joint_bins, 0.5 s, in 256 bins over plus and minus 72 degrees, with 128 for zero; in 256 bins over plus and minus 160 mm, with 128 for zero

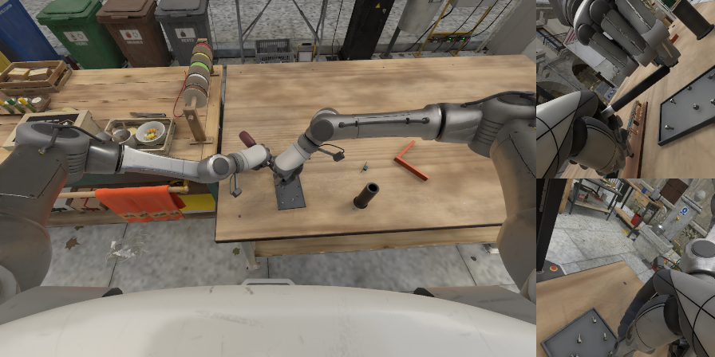R joints 64 47 -83 110 104 -47 -56, 484 -57 72, -3 4 -100, -45 89 5, 0, tips 19 46 123, 19 57 124, 7 49 67, -11 47 60. L joints 57 43 -101 92 -53 -23 114, 589 5 37, 41 -25 -88, -41 81 -43, 0, tips 23 -67 114, 22 -45 68, 6 -43 69, -11 -40 64. Torso joints 759. Base. Head 0 58. Camera 126 0 683, 53 0 -85, 0 -100 0

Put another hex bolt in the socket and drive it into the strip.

130 125 129 126 129 118 111 0 128 128 128 128 128 128 128 128 128 128 128 128 128 128 128 128 128 128 128 0 128 128 128 128 128 128 129 128 128 128 128 128 128 128 128 128 128 128
